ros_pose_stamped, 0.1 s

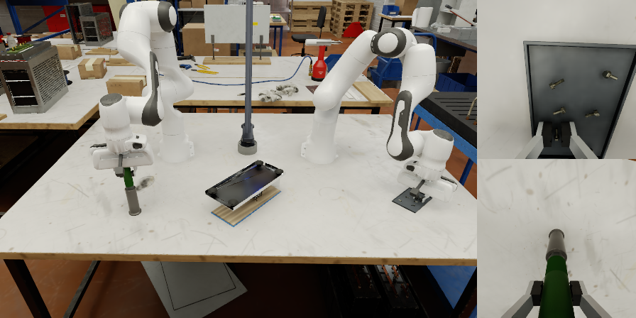R 499 -438 178, 0 0 -100, 19 -98 0, 30. L 408 692 16, 3 -3 -100, -74 -67 0, 10. Camera 1457 -22 805, -86 -1 -51, -2 100 0
right_pose: {position: {x: 0.4986, y: -0.4384, z: 0.1776}, orientation: {x: -0.995, y: -0.095, z: 0.000, w: 0.002}}
right_gripper: {position: 0.0305}
left_pose: {position: {x: 0.4082, y: 0.6923, z: 0.0155}, orientation: {x: 0.914, y: -0.405, z: 0.021, w: 0.008}}
left_gripper: {position: 0.0100}

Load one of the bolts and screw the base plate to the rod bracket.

right_pose: {position: {x: 0.4986, y: -0.4389, z: 0.1779}, orientation: {x: -0.996, y: -0.094, z: 0.001, w: -0.001}}
right_gripper: {position: 0.0245}
left_pose: {position: {x: 0.4082, y: 0.6923, z: 0.0165}, orientation: {x: 0.914, y: -0.405, z: 0.022, w: 0.008}}
left_gripper: {position: 0.0000}
